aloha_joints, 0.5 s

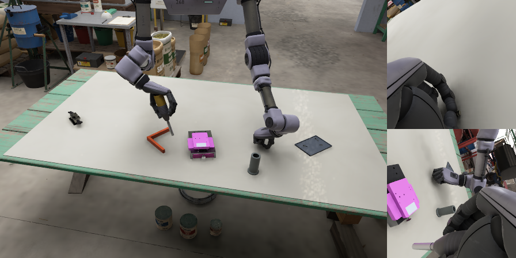R joints 1 2 117 49 -96 -96, 438 -139 237, 46 18 -87, -23 97 8, 24, tips 14 25 124, 22 64 125, 5 64 125, -12 59 122, -31 59 109. L joints 27 7 35 23 -96 -155, 373 308 -1, 0 0 -100, 83 56 0, 0, tips 16 -40 107, 21 -51 109, 5 -44 68, -11 -40 60, -27 -38 55. Torso joints 605. Base. Camera 1378 -104 827, -81 7 -58, 7 100 1
[0.478, 0.118, 0.609, 0.407, -1.675, -2.708, 0.00, 0.016, -0.040, 0.107, 0.021, -0.051, 0.109, 0.005, -0.044, 0.068, -0.011, -0.040, 0.060, -0.027, -0.038, 0.055, 0.021, 0.038, 2.049, 0.860, -1.667, -1.684, 0.25, 0.014, 0.025, 0.124, 0.022, 0.064, 0.125, 0.005, 0.064, 0.125, -0.012, 0.059, 0.122, -0.031, 0.059, 0.109, 0.605, 0.000, 0.000, 0.000]

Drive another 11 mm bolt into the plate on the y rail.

[0.377, 0.133, 0.890, 0.441, -1.840, -2.634, 0.00, 0.017, -0.042, 0.106, 0.021, -0.048, 0.107, 0.005, -0.045, 0.065, -0.012, -0.042, 0.057, -0.027, -0.039, 0.053, 0.022, 0.038, 2.051, 0.860, -1.669, -1.682, 0.10, 0.019, 0.064, 0.108, 0.021, 0.046, 0.119, 0.004, 0.049, 0.119, -0.012, 0.059, 0.122, -0.031, 0.059, 0.109, 0.605, 0.000, 0.000, 0.000]
